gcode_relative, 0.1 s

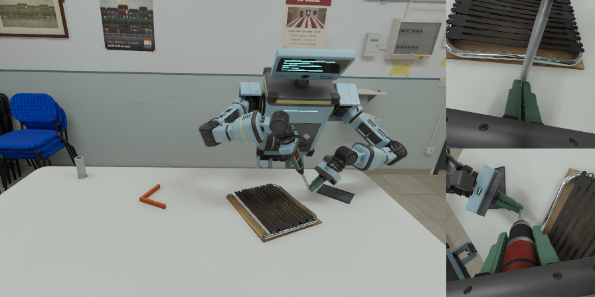R 448 -73 198, -13 49 -86, 83 -43 -36, 37. L 422 14 59, 18 -69 -70, -97 -26 0, 2. Base. Camera 1411 -408 654, -92 2 -38, 1 100 2

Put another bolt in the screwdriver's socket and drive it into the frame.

T1 G91 G1 X0.5 Y0.4 Z0.1 A-0.6 B2.8 C-4.4 S26.9
T2 G91 G1 X0.0 Y0.0 Z0.0 A0.0 B0.0 C0.0 S0.0
